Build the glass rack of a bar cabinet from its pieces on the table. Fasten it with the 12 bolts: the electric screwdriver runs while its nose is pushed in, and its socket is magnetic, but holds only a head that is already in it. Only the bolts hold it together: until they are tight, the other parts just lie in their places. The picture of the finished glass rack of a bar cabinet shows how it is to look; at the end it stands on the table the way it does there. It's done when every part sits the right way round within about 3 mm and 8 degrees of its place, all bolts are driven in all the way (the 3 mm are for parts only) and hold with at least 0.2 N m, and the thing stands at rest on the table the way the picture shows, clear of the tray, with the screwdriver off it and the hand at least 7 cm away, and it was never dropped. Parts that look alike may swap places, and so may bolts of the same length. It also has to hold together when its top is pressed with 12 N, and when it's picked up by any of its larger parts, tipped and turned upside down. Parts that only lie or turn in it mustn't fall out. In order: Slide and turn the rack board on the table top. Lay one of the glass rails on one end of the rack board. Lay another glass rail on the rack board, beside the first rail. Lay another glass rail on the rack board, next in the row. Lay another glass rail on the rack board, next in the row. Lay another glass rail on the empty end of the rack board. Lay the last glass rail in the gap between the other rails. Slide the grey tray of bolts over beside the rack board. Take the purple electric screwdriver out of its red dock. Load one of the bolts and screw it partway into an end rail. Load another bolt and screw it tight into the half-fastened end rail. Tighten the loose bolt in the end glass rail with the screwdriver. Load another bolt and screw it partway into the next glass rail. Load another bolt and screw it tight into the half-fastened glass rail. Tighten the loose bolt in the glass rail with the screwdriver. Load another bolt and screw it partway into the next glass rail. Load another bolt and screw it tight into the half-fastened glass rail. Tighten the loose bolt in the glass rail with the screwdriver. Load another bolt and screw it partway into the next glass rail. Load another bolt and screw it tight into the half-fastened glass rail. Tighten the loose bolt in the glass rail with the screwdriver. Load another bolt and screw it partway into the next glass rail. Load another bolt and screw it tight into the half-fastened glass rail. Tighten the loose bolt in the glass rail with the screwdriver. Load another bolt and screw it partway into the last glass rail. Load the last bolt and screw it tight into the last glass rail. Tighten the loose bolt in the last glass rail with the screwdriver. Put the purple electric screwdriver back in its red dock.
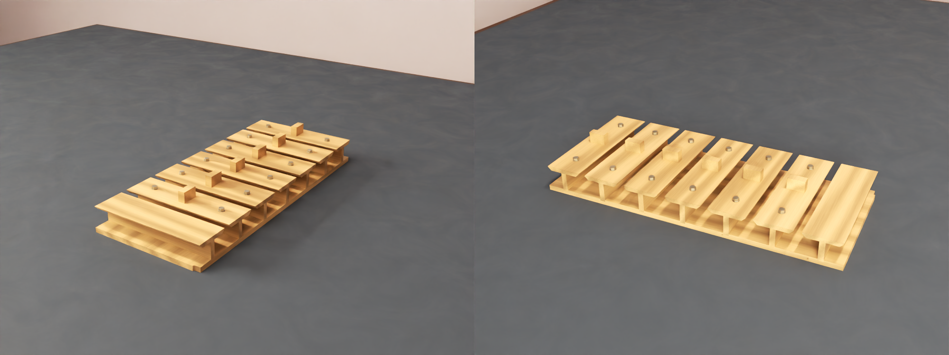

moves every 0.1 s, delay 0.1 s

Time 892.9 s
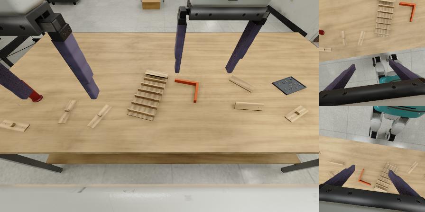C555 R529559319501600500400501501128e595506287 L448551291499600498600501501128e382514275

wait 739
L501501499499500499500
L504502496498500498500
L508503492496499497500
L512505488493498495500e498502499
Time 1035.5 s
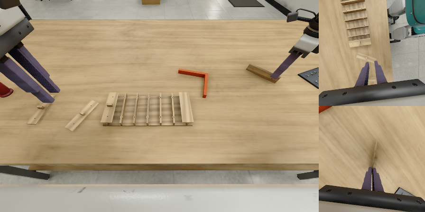C555 R622596351499600498573502568004e615532278 L432563300498600502501502400021e371520263

hold
hold
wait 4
Re500509500
Le500497498
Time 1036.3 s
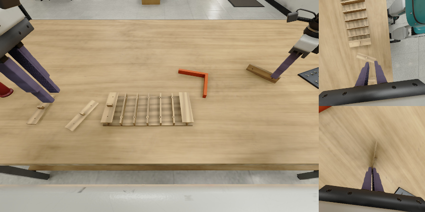C555 R622596351499600499573502568004e615532278 L432563300498600502501502400021e371520263

hold
hold
hold
hold
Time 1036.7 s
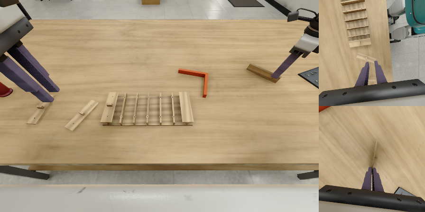C555 R622596351499600499573501568004e615533278 L432563300498600502501502400021e371519262

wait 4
R500500500
R500497500
R500491500
R499481500
R496473500501499501500
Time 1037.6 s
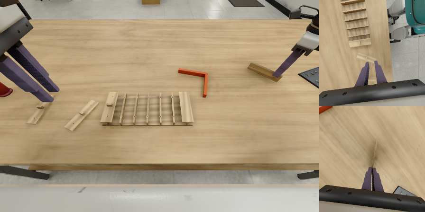C555 R622592351499600499573502568004e615531278 L432563300498600502501502400021e371519262

R491468500503496501500
R484470498505492502500
R473478496507486503500
R463487494509481504500
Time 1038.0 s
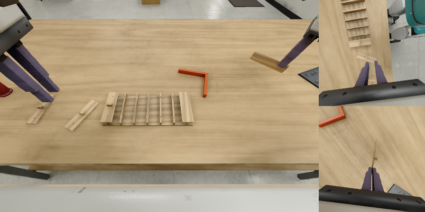C555 R615580351497600506564498577004e619528274 L432563300498600502501502400021e371519262

R455495492511477505500
R449498492513474507500
R446498492513473507500
R445498492513473507500
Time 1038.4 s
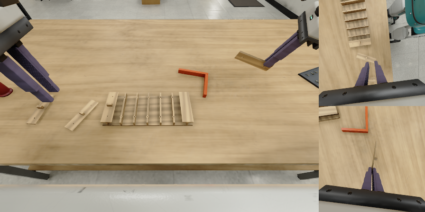C555 R597578348486597520537487592004e624531266 L432563300498600501501501400021e371519262

R446498491513473507500
R448498489513473507500
R448498488514473506500
R447497488514474506500
